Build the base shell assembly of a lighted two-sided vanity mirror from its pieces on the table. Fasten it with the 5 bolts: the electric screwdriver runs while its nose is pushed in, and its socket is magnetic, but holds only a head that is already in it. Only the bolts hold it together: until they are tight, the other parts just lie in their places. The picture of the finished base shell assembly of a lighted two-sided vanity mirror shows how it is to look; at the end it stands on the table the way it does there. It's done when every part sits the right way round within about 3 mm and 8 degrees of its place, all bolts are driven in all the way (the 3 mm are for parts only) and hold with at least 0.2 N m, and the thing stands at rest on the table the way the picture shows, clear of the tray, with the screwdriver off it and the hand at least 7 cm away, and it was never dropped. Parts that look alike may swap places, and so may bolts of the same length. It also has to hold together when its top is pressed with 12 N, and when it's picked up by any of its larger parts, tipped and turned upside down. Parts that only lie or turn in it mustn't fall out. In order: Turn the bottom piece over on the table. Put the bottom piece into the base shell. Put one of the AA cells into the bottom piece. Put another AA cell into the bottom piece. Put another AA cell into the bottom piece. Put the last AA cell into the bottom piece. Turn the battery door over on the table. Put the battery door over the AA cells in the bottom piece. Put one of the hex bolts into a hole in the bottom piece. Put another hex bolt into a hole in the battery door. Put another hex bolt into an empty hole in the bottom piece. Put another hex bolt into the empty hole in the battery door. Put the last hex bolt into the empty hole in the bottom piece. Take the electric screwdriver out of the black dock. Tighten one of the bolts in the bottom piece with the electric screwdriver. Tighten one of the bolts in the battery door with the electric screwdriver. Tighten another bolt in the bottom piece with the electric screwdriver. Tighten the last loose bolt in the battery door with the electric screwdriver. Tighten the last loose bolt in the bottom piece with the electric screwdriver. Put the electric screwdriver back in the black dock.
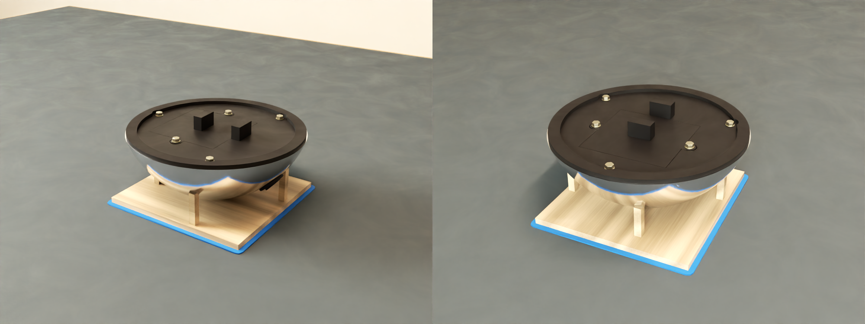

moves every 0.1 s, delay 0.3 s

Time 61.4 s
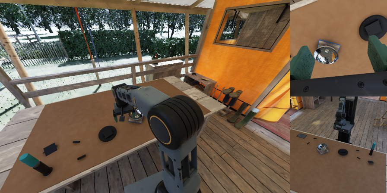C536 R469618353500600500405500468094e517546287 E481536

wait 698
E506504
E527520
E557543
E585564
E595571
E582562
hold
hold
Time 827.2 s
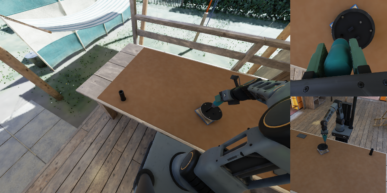C556 R616628331498594535600501502037e568539259 E525556

hold
hold
hold
hold
hold
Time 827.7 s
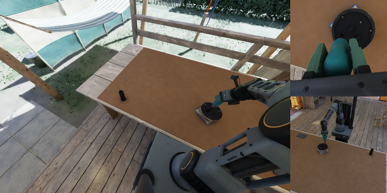C556 R616628331498594535600501502037e568539259 E525556

hold
hold
hold
hold
hold
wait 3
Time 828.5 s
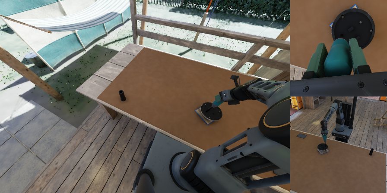C556 R616628331498594535600501502037e568539259 E525556

hold
hold
hold
hold
hold
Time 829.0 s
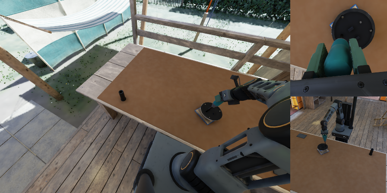C556 R616628331498594535600501502037e568539259 E525556

hold
hold
hold
hold
hold
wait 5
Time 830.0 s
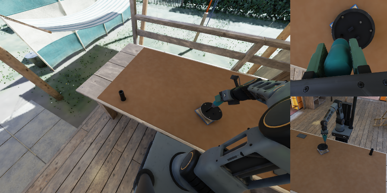C556 R616628331498594535600501502037e568539259 E525556

hold
hold
hold
hold
hold
hold
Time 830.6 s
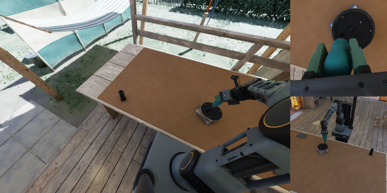C556 R616628331498594535600501502037e568539259 E525556

hold
hold
hold
hold
R500504500
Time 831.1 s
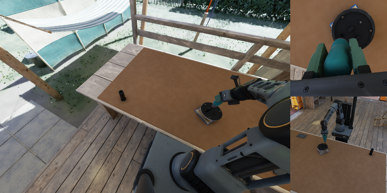C556 R616628331498594535600501502037e568539259 E525556

R500497500
R502489500
R507484499500500498500
R516483498501500496500
R527490497503500494500
R534497497504500493500
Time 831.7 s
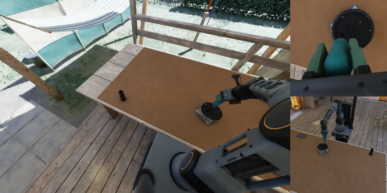C556 R617625331499594535600500502037e566538258 E525556

R534499497503500493500
R528500497502500493500
R519504498502500495500
R511506499
R504505499
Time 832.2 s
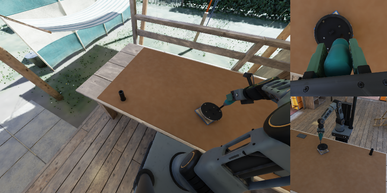C556 R632623329509592539599489502037e571540259 E525556

R500504500
R499503499
hold
R500500500
hold
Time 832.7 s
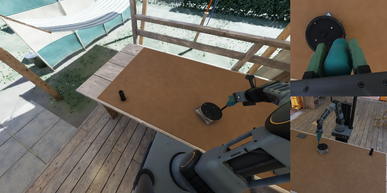C556 R635626329511591540599487501037e573540260 E525556

hold
hold
hold
hold
hold
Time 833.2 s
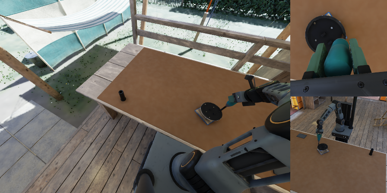C556 R635626329511591540599487501037e573540260 E525556

hold
R500502499
R500505499
R500508499500500500500
R500507500
hold
R499505500
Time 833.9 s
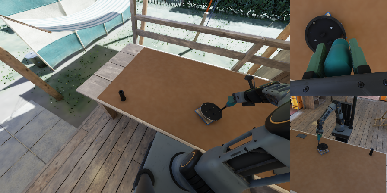C556 R635627329512591541599486501037e573541260 E525556

hold
R500506500
hold
hold
R499506500
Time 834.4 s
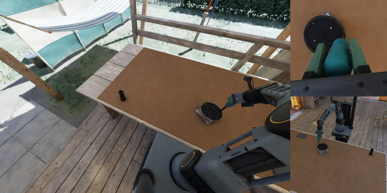C556 R635628329512591541599486501037e573541260 E525556

hold
hold
hold
hold
hold
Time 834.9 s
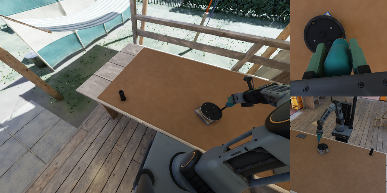C556 R635628329512590541599486501037e573541260 E525556

hold
hold
hold
R501505501499500502500
R505505503498500505500
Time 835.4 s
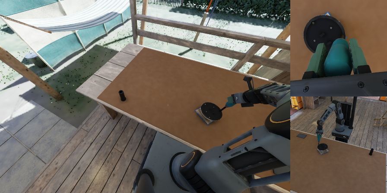C556 R635628329512590541599486501037e573541260 E525556

R509506504497500507500
R510506505497500507500
R510507505497500507500
R509507505497500507500
R508507504498500505500
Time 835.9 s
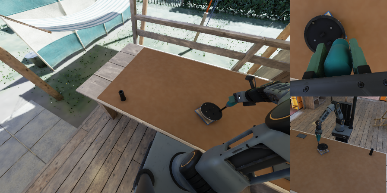C556 R638628330505592538600494502037e578543263 E525556

R504506502499500503500
hold
R500506501
hold
R500507501
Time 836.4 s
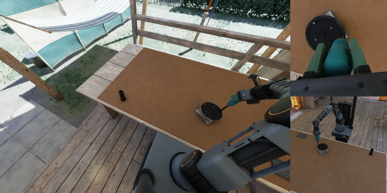C556 R641628332498594535600501502037e582546266 E525556

hold
hold
hold
hold
hold
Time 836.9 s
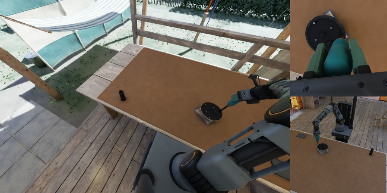C556 R641628332498594534600501502037e582546266 E525556

hold
hold
R500507500
hold
hold
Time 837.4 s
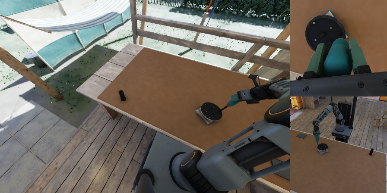C556 R641628332498594534600501502037e582546266 E525556

hold
hold
hold
R500507501500501500500
hold
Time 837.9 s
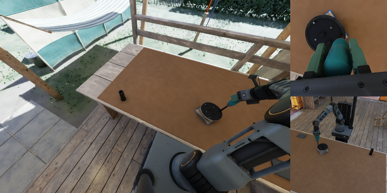C556 R641628332498594535600501503037e582546266 E525556

hold
hold
hold
hold
R500506500
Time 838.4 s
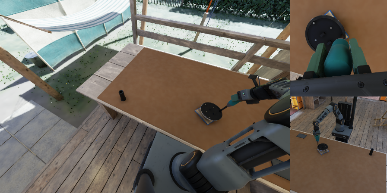C556 R641628332498594534600501502037e582546266 E525556

hold
R500507501
hold
hold
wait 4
R500506500
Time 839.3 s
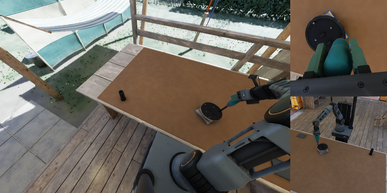C556 R641628332498594535600501502037e582546266 E525556

hold
R500507500
hold
R500507501
hold
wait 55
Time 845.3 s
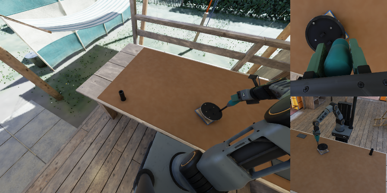C556 R641628332498594535600501502037e582546266 E525556

hold
hold
hold
hold
hold
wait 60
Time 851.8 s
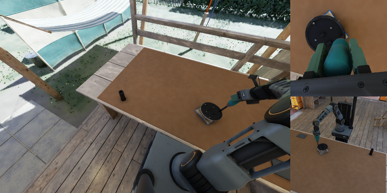C556 R641628332498594535600501502037e582546266 E525556

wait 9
R500502501
R500494501
R497487503
R492483507500500499500
R486483513
R480491519499500499500
R481499519
R485504514499500500500
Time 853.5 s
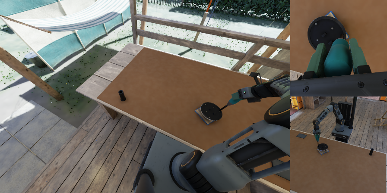C556 R639623334499594534600500502037e579544266 E525556

R492506507499500500500
R497506502
R500504500
R501503499
hold
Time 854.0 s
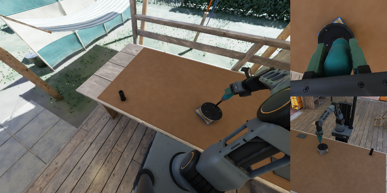C556 R631624341500595532600500502037e577545268 E525556

hold
hold
hold
hold
hold
hold
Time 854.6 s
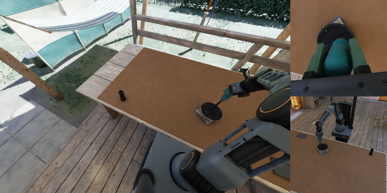C556 R632626341500595532600500502037e578545268 E525556

R500500500
R500503500
R500505500
R500508499
hold
R500506500
hold
R500505500
